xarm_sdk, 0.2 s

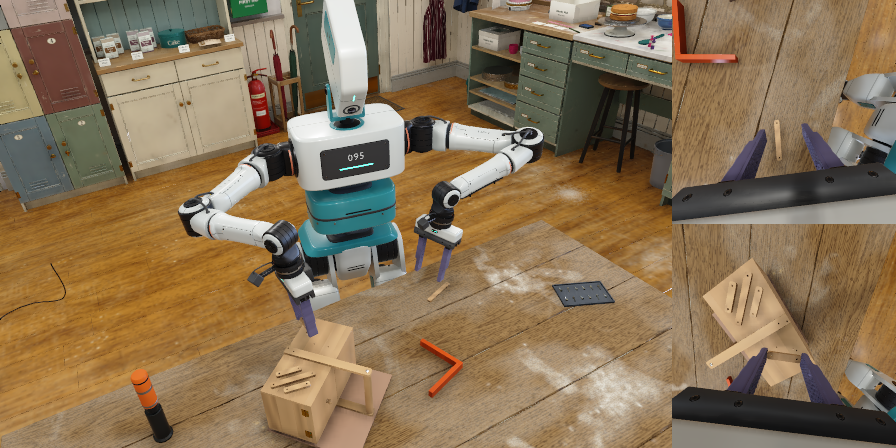R 517 -247 968, 1 11 -99, -97 -23 -3, 60. L 316 160 864, 1 -17 -99, -80 -60 10, 65. Base. Camera 1455 -338 1854, -82 16 -55, 25 97 -8
right.set_servo_cartesian([517.3, -247.0, 968.3, -178.2, 5.8, -76.8])
right.set_gripper_position(400)
left.set_servo_cartesian([316.1, 160.1, 864.2, 174.3, -8.0, -52.4])
left.set_gripper_position(433)
base.move(0.0, 0.0, 0.0)

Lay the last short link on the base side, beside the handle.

right.set_servo_cartesian([517.5, -255.3, 951.4, -179.0, 0.7, -76.8])
right.set_gripper_position(333)
left.set_servo_cartesian([306.5, 185.9, 842.3, 178.5, -2.7, -56.3])
left.set_gripper_position(400)
base.move(-0.1, 0.0, 0.0)
